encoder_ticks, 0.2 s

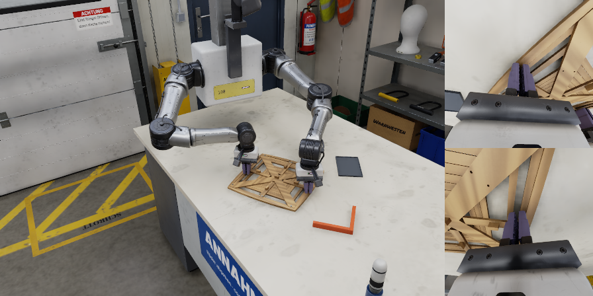R joints 72 32 -89 110 -108 87 -68, 450 -93 27, 0 0 -100, -55 -83 0, 5. L joints 80 9 -95 51 86 -79 19, 666 71 26, 0 0 -100, -40 -92 0, 5. Torso joints 233. Base. Camera 1651 -568 896, -82 26 -51, 33 94 -6
2865,2412,1030,3302,825,3035,1277,5,2960,2150,967,2623,3032,1153,2261,5,233,0,0,2048

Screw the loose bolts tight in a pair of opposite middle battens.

2865,2411,1030,3302,825,3034,1276,6,2958,2150,971,2627,3027,1152,2138,6,233,0,0,2048
